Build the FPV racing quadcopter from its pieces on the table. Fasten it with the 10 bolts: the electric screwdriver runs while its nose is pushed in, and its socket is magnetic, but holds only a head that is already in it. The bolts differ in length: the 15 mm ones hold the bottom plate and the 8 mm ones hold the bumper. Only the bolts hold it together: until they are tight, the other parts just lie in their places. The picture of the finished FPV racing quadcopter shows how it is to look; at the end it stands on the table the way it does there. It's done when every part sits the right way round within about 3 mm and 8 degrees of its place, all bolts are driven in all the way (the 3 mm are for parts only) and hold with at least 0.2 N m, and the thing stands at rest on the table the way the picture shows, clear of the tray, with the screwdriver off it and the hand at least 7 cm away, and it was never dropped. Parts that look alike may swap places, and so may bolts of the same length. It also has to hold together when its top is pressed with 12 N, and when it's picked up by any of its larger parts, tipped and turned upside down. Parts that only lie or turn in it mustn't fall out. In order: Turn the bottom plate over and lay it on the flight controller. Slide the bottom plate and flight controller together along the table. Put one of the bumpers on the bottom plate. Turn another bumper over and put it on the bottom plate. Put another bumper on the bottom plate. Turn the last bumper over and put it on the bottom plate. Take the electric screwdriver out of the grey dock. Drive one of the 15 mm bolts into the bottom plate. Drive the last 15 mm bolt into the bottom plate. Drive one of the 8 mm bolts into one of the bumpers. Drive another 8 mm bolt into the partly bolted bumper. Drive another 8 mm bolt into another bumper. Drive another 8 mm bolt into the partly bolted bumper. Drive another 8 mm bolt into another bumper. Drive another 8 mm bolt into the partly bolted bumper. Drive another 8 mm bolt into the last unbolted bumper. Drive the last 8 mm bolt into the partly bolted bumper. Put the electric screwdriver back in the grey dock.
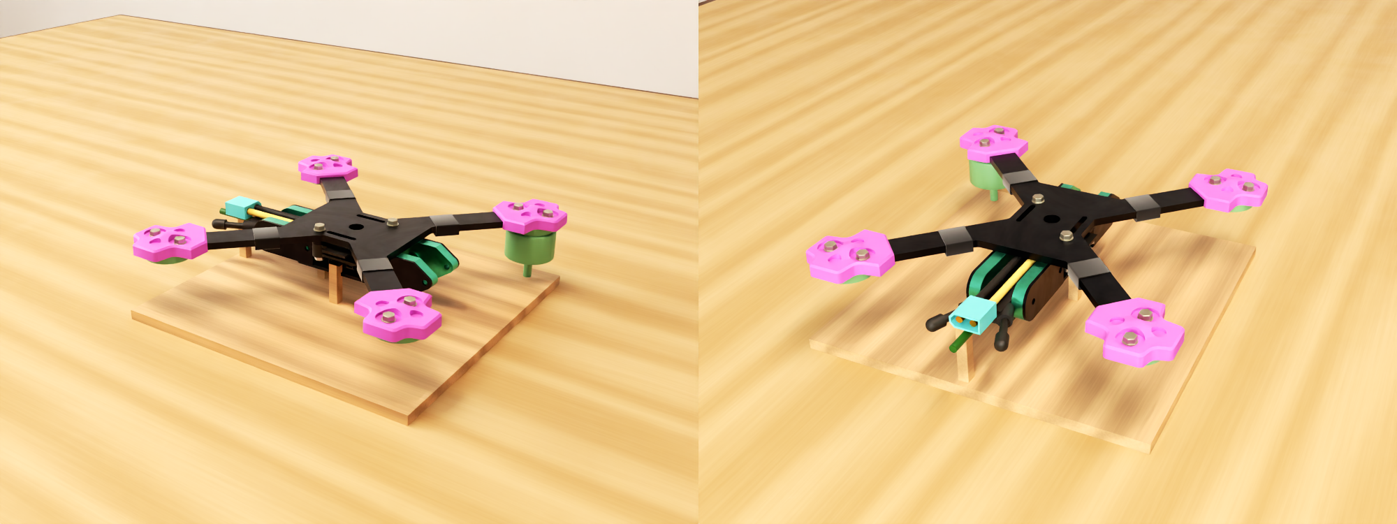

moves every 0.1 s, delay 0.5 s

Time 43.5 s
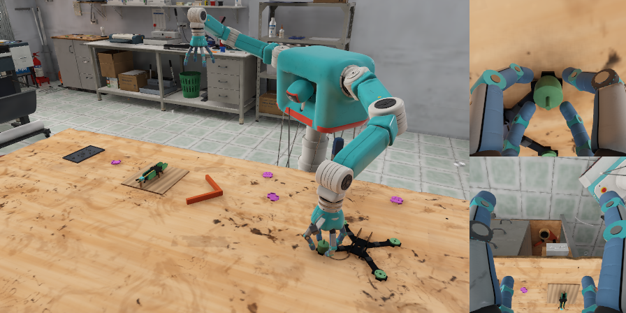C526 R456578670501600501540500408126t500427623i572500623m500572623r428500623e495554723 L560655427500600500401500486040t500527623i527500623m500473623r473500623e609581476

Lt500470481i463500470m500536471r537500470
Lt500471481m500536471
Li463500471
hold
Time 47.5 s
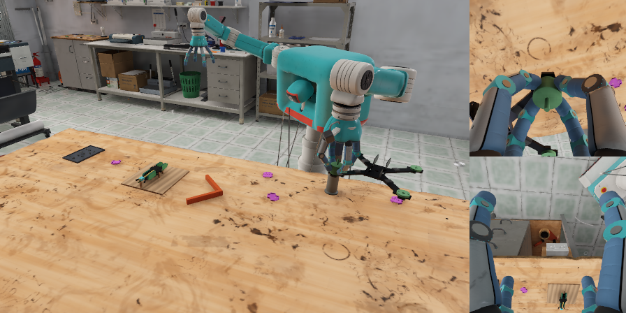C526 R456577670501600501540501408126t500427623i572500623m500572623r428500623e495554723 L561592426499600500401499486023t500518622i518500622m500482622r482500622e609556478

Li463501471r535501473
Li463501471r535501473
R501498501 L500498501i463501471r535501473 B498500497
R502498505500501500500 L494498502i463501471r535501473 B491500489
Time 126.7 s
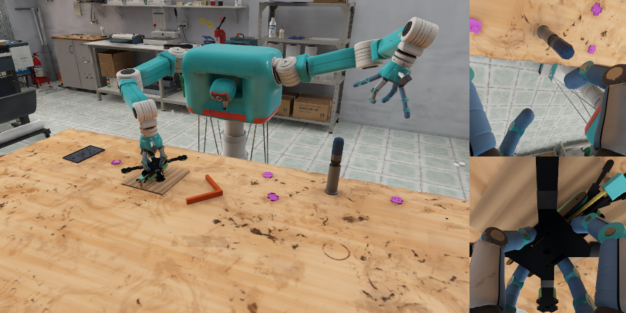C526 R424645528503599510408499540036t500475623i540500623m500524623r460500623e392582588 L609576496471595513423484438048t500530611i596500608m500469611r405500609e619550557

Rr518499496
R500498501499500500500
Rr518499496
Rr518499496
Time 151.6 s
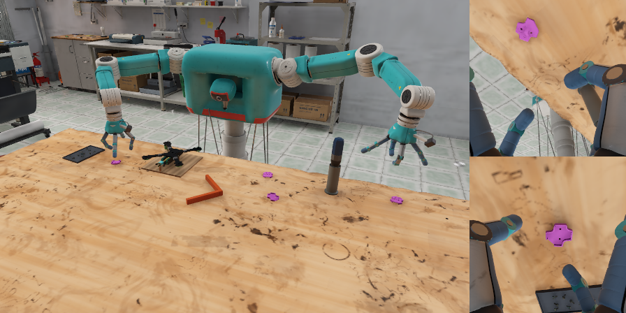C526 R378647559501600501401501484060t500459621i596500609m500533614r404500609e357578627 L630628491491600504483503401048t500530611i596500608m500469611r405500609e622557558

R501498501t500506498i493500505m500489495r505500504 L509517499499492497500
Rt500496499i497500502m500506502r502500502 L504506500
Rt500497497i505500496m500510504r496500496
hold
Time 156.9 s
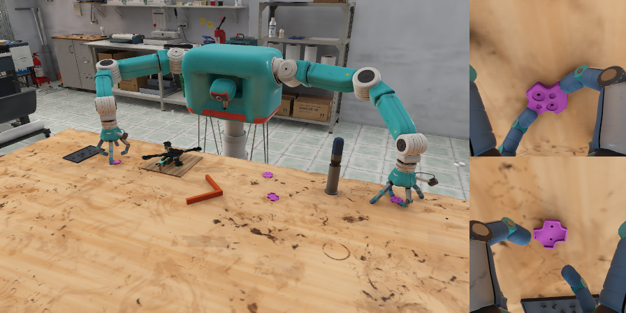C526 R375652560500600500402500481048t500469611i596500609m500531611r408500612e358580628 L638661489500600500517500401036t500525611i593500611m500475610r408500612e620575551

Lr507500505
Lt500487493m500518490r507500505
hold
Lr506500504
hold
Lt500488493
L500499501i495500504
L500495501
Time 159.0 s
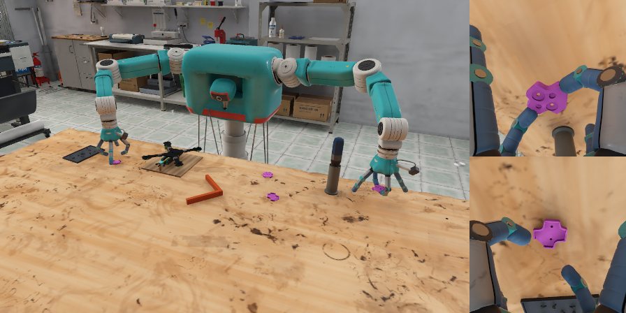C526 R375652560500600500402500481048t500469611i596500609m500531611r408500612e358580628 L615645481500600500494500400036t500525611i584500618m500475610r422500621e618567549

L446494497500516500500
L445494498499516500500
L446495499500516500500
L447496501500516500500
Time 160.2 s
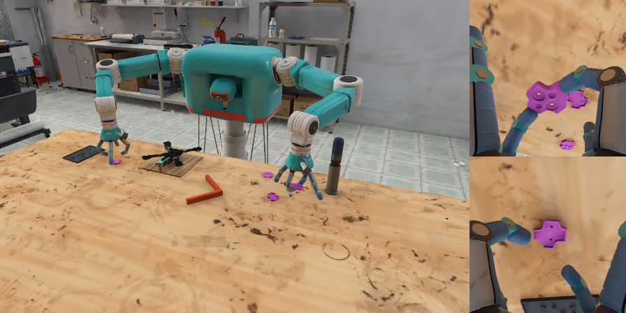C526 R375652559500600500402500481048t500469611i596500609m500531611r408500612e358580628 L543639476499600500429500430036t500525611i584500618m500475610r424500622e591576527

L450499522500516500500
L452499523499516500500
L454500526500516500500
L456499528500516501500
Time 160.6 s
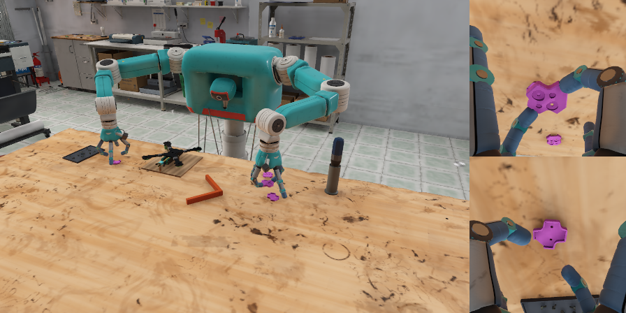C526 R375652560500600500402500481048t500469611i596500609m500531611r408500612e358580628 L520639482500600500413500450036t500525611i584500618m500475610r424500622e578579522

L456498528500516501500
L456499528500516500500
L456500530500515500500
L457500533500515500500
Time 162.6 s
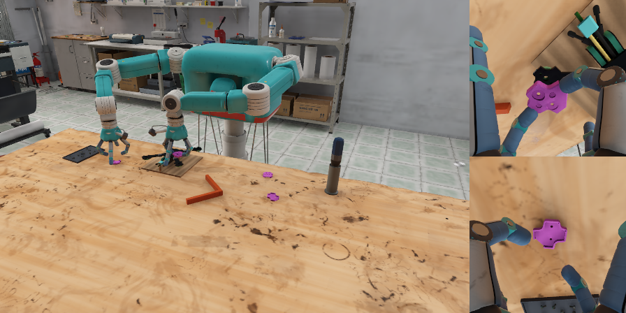C526 R375652559500600500402500481048t500469611i596500609m500531611r408500612e358580628 L445640535499600500408499539036t500525611i584500618m500475610r424500622e518583529

hold
hold
hold
hold
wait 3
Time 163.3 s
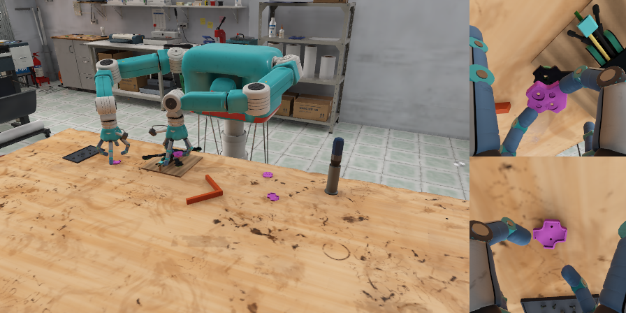C526 R375652559500600500402500481048t500469611i596500609m500531611r408500612e358580628 L446640535499600501408499539036t500524611i584500618m500475611r424500622e518583529

hold
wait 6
L500504500
L499510500501500500500
L498515499502499500500
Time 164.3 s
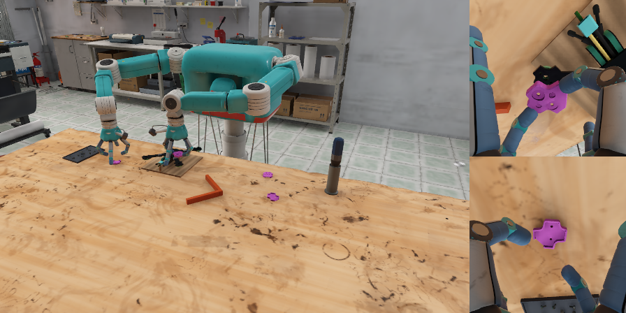C526 R375652560500600500402500481048t500469611i596500609m500531611r408500612e358580628 L446640535499600501408499539036t500524611i584500618m500475611r424500622e518583529

L498518499502499500500
L500515499
L500508500t500489494m500516492
Lt500495498m500507497
Lt500501500i501500500m500499500
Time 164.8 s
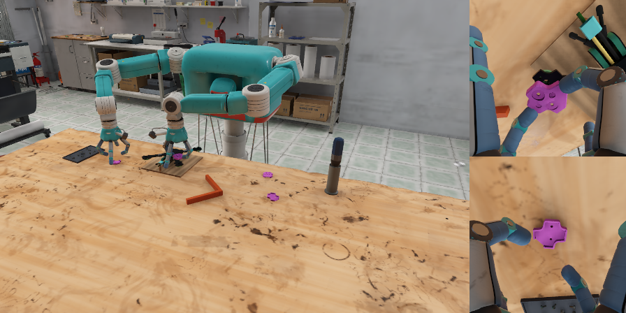C526 R375652559500600500402500481048t500469611i596500609m500531611r408500612e358580628 L445643535499600502408499539036t500524611i584500618m500475611r424500622e518584530

Lt500502500m500498500
Lt500504500m500497500
Lt500505500m500496500
Li505500497m500496500r492500495
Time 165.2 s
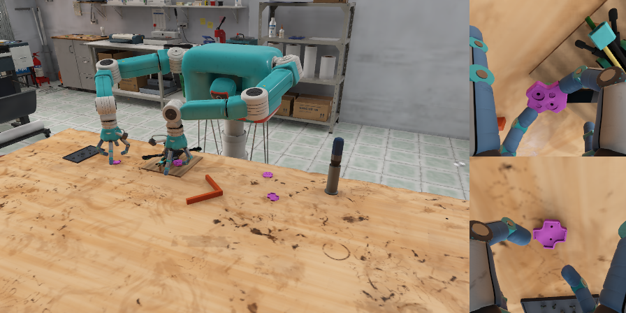C526 R375652559500600500402500481048t500469611i596500609m500531611r408500612e358580628 L445649534499600503408498538036t500524611i584500618m500475611r424500622e517587531

Li508500494r488500493
Li508500494r487500492
Li507500494r488500491
Li506500495r491500493
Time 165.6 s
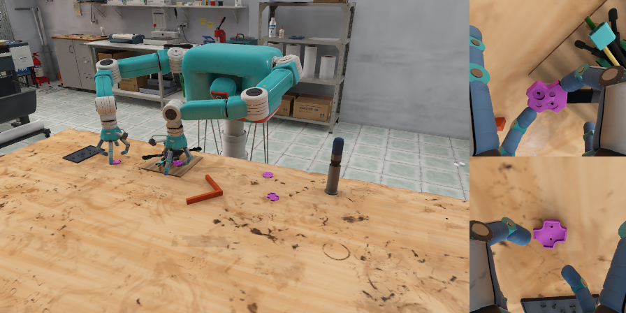C526 R375652560500600500402500481048t500469611i596500609m500531611r408500612e358580628 L445649534499600503408498538041t500527611i584500618m500473611r424500622e517587531

L501496501r493500495
L501493502
L503489506501500499500
L505488512502500499500i501500499
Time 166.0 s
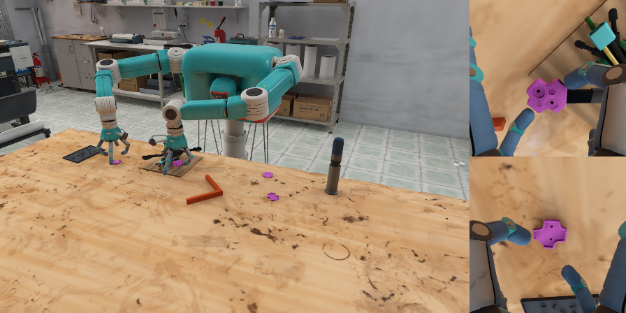C526 R375652559500600500402500481048t500469611i596500609m500531611r408500612e358580628 L445649534499600503408498538047t500530611i591500613m500470611r412500615e517587531

L509490520503500499500r499500499
L512494528503500498500
L514496532504500497500
L514497532504500497500
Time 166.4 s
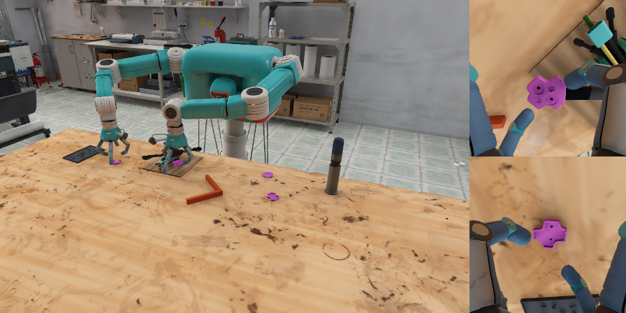C526 R375652559500600500402500481048t500469611i596500609m500531611r408500612e358580628 L445646535500600503408499538047t500530611i596500609m500470611r404500609e517586530

L512498525503500498500
L508498517503500499500
L504501509
L501505503
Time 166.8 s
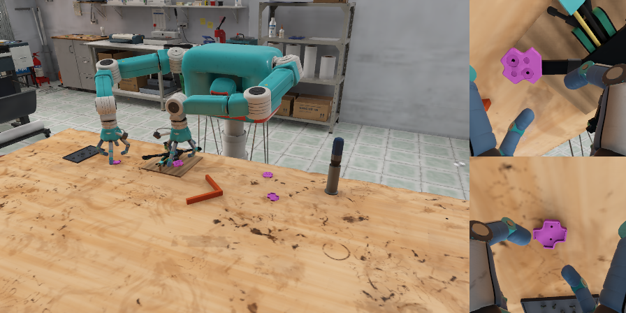C526 R375652559500600500402500481048t500469611i596500609m500531611r408500612e358580628 L449644544502600507408499538047t500530611i596500608m500470611r405500610e519586529

L500506501
L500505501
L501504501
L502502500
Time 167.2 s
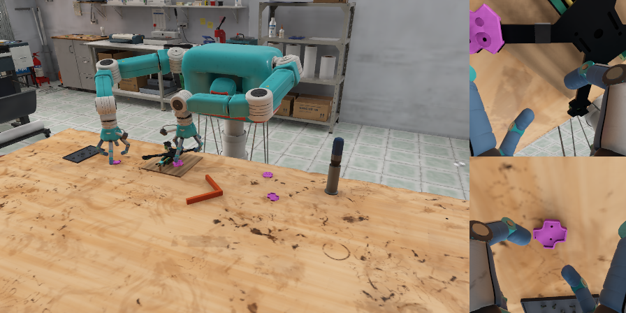C526 R375652560500600500402500481048t500469611i596500609m500531611r408500612e358580628 L453644554504599512408499538047t500530611i596500608m500470611r405500610e521587529

L503501499
L504500499
L502500500i498500502
L499499501500500499500
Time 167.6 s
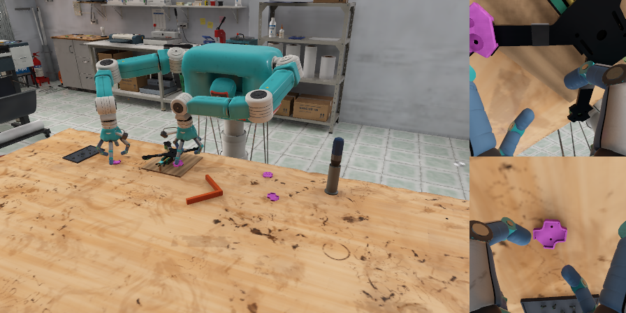C526 R375652560500600500402500481048t500469611i596500609m500531611r408500612e358580628 L453646554504599512408499538047t500530611i597500608m500470611r405500610e521589529

L498499503
L498498503
L500499504
L502499504
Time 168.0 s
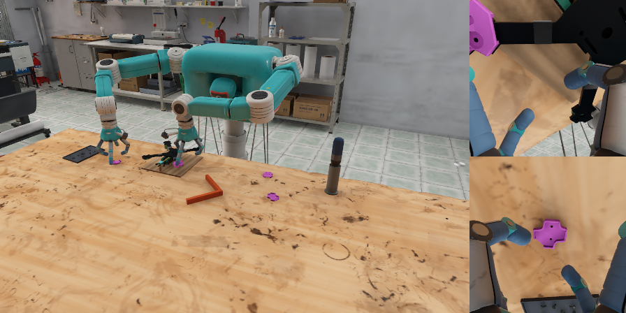C526 R375652560500600500402500481048t500469611i596500609m500531611r408500612e358580628 L454647554504599512408499538047t500530611i598500607m500470611r405500610e522589529

L503500505
L503499504
L503499504
L503499504i496500504
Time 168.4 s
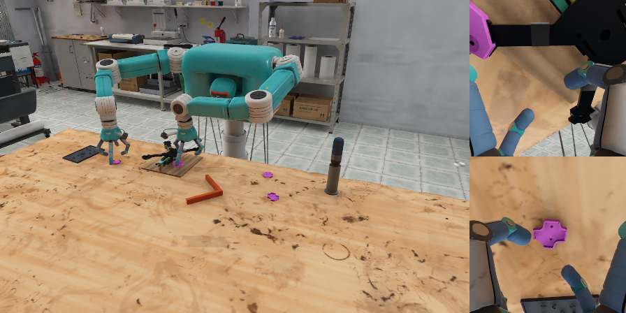C526 R375652559500600500402500481048t500469611i596500609m500531611r408500612e358580628 L453647554505599512408500538047t500530611i597500607m500470611r405500610e521589529

L503499505
L502498505i496500504
L502498506i499500501
L502498507
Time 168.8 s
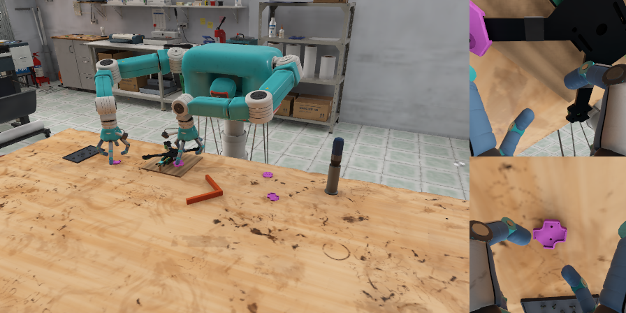C526 R375652559500600500402500481048t500469611i596500609m500531611r408500612e358580628 L454647556505599512408500539047t500530611i599500606m500470611r405500610e521590529

L501496506
L500493502
L498490496500500501500
L496488490499500501500i498500502
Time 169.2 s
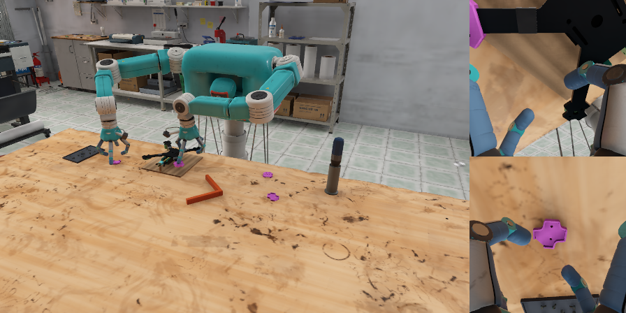C526 R375652559500600500402500481048t500469611i596500609m500531611r408500612e358580628 L455647557505599511408500538047t500530611i598500607m500470611r405500610e521590529

L493489483497500501500i499500501
L490490476496500501500
L488492472496500502500
L488493470496500502500
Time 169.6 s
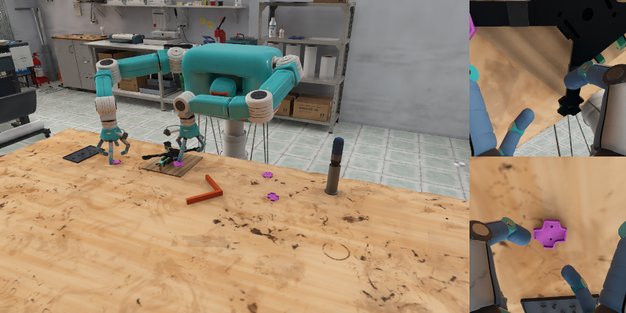C526 R375652559500600500402500481048t500469611i596500609m500531611r408500612e358580628 L455646559505599512408500538047t500530611i597500607m500470611r405500610e521589529

L488494471496500502500
L489495473496500502500
L492497479497500501500
L495498486498500501500
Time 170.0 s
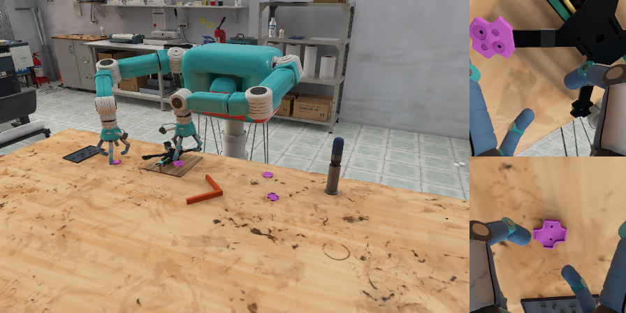C526 R375652559500600500402500481048t500469611i596500609m500531611r408500612e358580628 L451642548503600507408500538047t500530611i596500608m500470611r405500610e520585529

L497498493
L499498498499500500500
hold
hold
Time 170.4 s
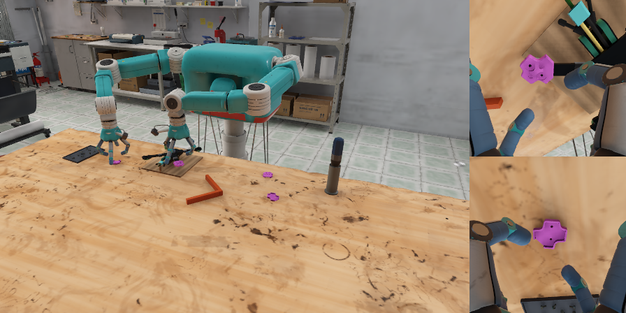C526 R375652560500600500402500481048t500469611i596500609m500531611r408500612e358580628 L447640537501600502408500538047t500530611i596500608m500470611r405500610e519583529

hold
hold
hold
hold
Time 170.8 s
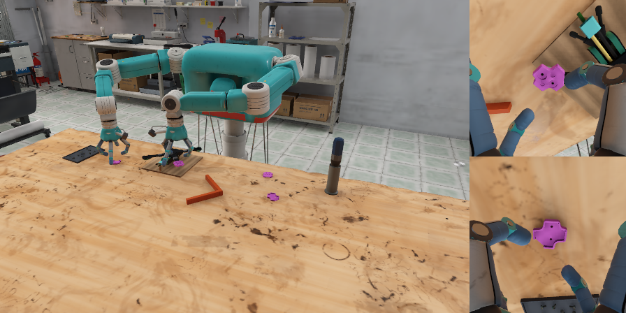C526 R375652559500600500402500481048t500469611i596500609m500531611r408500612e358580628 L446640534500600501408500538047t500530611i596500608m500470611r405500610e518582529

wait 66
R501501500
R501505500500501500500
R501510499500502500500
R501514498500503500500
R501514499
R500512500500501500500
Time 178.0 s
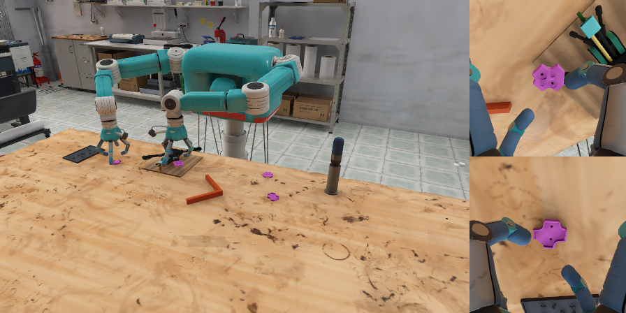C526 R375652559500600500402500481048t500469611i596500609m500531611r408500612e358580628 L446640535500600501408500538047t500530611i596500608m500470611r405500610e518582529

R500507500
R500504500
R500501501
hold
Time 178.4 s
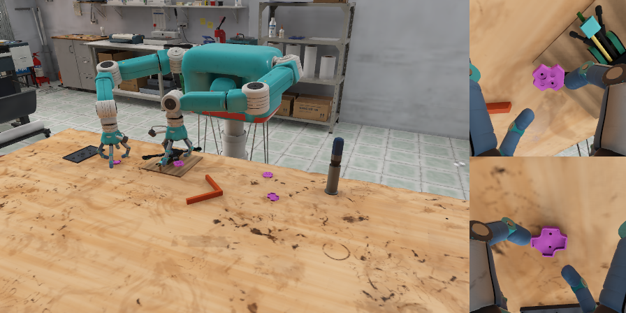C526 R375656559500600500401500484048t500469611i596500609m500531611r408500612e358582626 L446640535500600501408500538047t500530611i596500608m500470611r405500610e518582529

hold
hold
hold
Rm500499500
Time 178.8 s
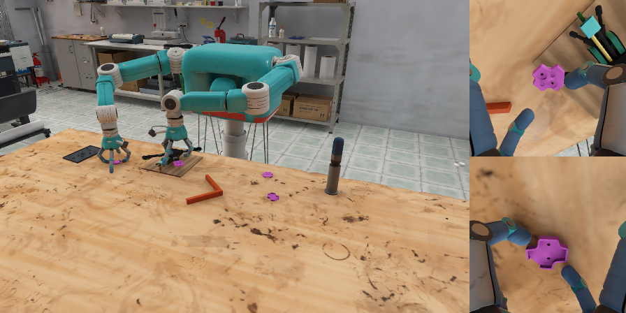C526 R375661558500600500401500484048t500469611i596500609m500531611r408500612e359585626 L446640535500600501408500538047t500530611i596500608m500470611r405500610e518582529

Rt500508500m500491500
R501499501t500511500m500488500
Rm500488500
Rm500495500
Rt500503500m500496500
Rt500500499m500498499
Rt500502498i497500503m500494497r498500498
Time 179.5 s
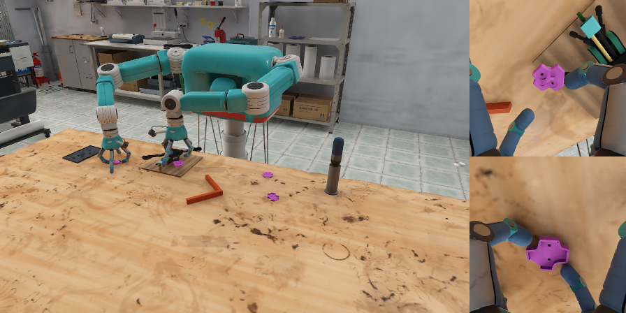C526 R375661559500600500401500484041t500473611i596500609m500527611r408500612e359585626 L446640535500600501408500538047t500530611i596500608m500470611r405500610e518582529

Rt500502497i495500504m500493495r501500501
Rt500504498i495500504m500492496r504500503
Ri495500504m500494497r504500503
Ri495500504r505500504
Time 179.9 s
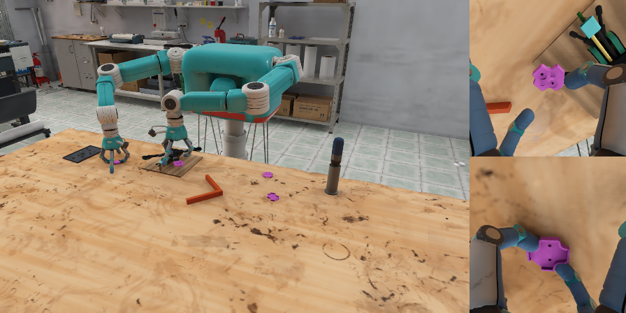C526 R375661559500600500401500484027t500480612i596500609m500520612r408500612e359585626 L446640535500600501408500538047t500530611i596500608m500470611r405500610e518582529

Ri495500504r505500504
Ri495500504
Ri495500504
hold
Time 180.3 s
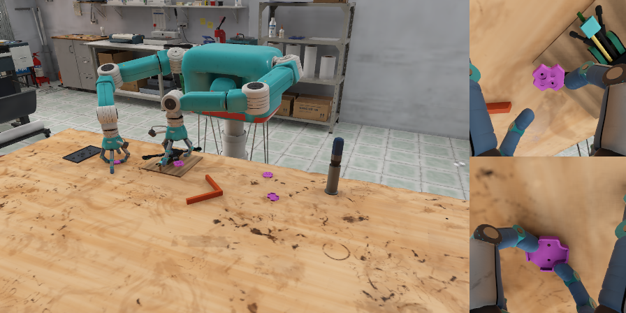C526 R375661559500600500401500484025t500479611i592500612m500518610r410500614e359585626 L446640535500600501408500538047t500530611i596500608m500470611r405500610e518582529

Ri495500504
hold
Rr504500503
hold
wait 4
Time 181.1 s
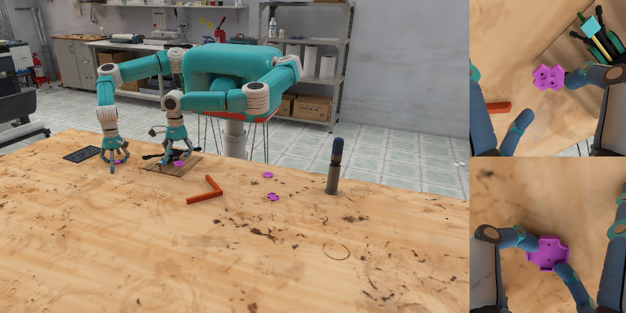C526 R375660558500600500401500484025t500479611i589500615m500518610r412500615e359585626 L446640535500600501408500538047t500530611i596500608m500470611r405500610e518582529

hold
R500499501 L500497501
R500496501 L500490501
R500490501 L500483501
R500480501 L501481500
R501469501 L501483500
R501461501 L501489501
R500456501m500495498
R500456500
R500460500
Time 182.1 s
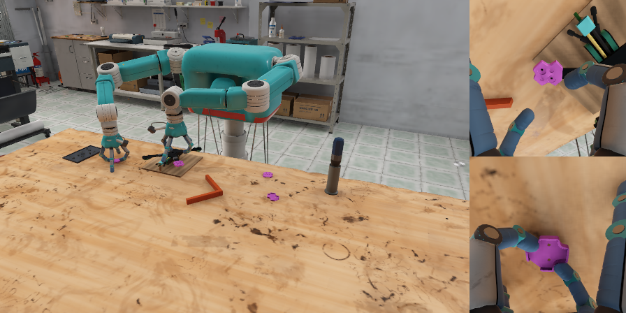C526 R375658559500600500401500484025t500480611i586500617m500518610r414500617e359584626 L445636535500600501408500538047t500530611i596500608m500470611r405500610e518580529

R500471500t500505497m500494497
R500481500
R501491500
Rt500504498m500493497
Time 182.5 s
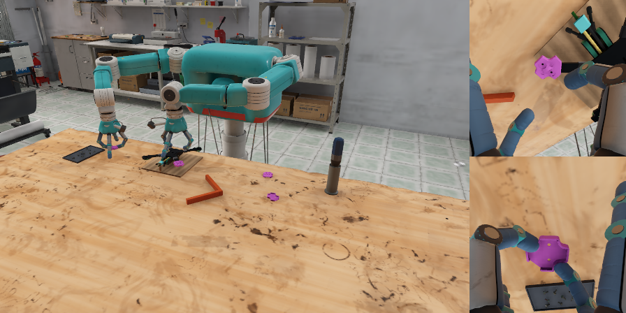C526 R375641559500600500401500484025t500480611i585500617m500518611r415500617e357576628 L446632535500600501408500538047t500530611i596500608m500470611r405500610e518578529

hold
hold
hold
hold
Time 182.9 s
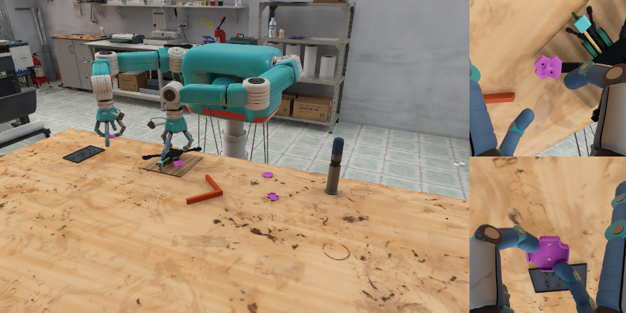C526 R375631558500600500401500484025t500480611i585500617m500518611r415500617e357571628 L446632535500600501408500538047t500530611i596500608m500470611r405500610e518578529

R501498499 L501499500 B499500505
R504498495500499500500 L505499498500499500500 B496500515
R509498489500497500500 L512498496500497500500 B494500527
R514498484500496500500 L517498494500495501500 B491501537
R516499481500496500500 L519499492500495501500 B489502547
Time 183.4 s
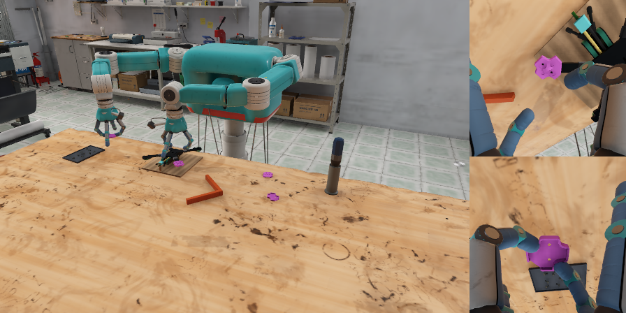C526 R375631558500600500401500484025t500480611i585500617m500518611r415500617e357570628 L446632535500600501408500538047t500530611i596500608m500470611r405500610e518578529

R517499482500496500500 L520499494500496500500 B487503557
R519498482499495501500m500493496 L521498495500496500500e520504494 B485504566
R520498484499495501500 L521498496500495500500 B483506576
R522498486500495500500 L522498496500495500500 B482508586
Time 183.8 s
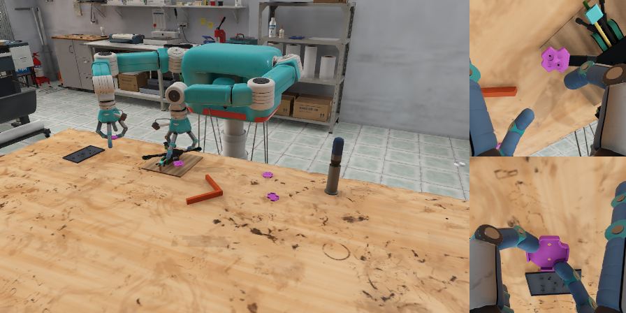C526 R382630551500600500403501477024t500480611i585500617m500518611r415500617e360571617 L454632533500600501405500531047t500530611i596500608m500470611r405500610e529578531

R523498486500496500500 L523498497500496499500 B481509595
R524499488500496500500 L522499499500496499500 B481511603
R522498491499496500500 L520498501500496500500 B481513606
R516498495 L515498501 B482516605
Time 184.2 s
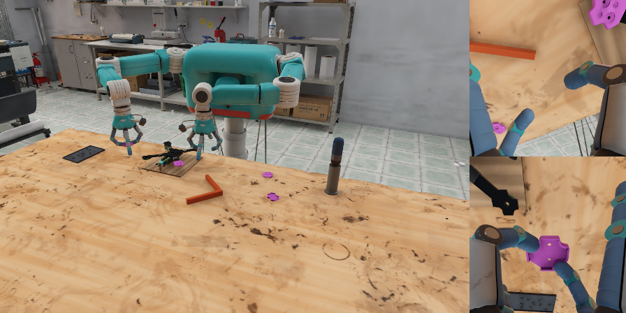C526 R401631536500600500408500460024t500480611i585500617m500518611r415500617e368572601 L475633532499600501401499514047t500530611i596500608m500470611r405500610e547579538

R509499499500499500500 L509499501500499500500 B484519602
R503498502 B486521598
R499499503500501500500 L500499500500501500500 B488523594
R496499503500502500500 L498498500500502500500 B489525588
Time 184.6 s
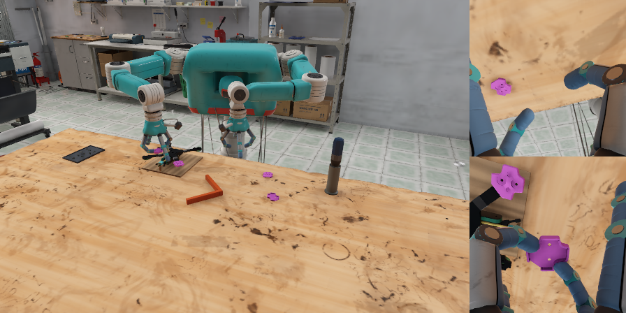C526 R439631521500600501425500434024t500480611i585500617m500518611r415500617e393573573 L511632539500600500401500483047t500530611i596500608m500470611r405500610e583579566

R493498503500502500500 L495498499500502500500 B490528580
R488498504500503499500 L492498497500503500500 B492530571
R485499504500504499500 L490498495500504500500 B495531561
R482499504500504500500 L488499493500505500500 B497533546
